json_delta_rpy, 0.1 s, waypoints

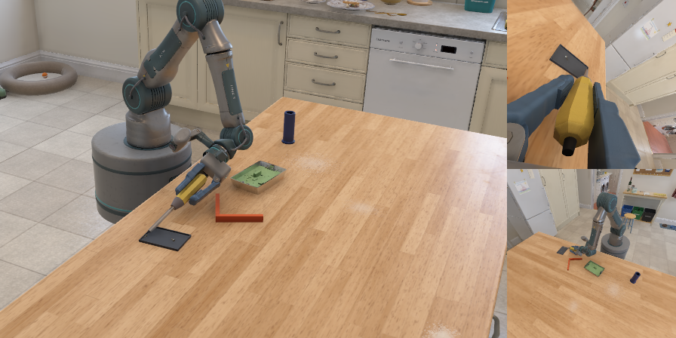R 377 -353 76, -21 -91 -35, -87 1 50, 30. Base. Camera 1199 -1686 914, -37 82 -44, 90 43 3

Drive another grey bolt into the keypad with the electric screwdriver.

{"arm": {"position": {"x": -0.5, "y": 2.1, "z": -4.5}, "rotation": {"roll": -1.7, "pitch": 2.8, "yaw": 1.2}, "grip": 0.23}, "base": {"forward": 0.0, "left": 0.7, "turn_left": 0.0}}
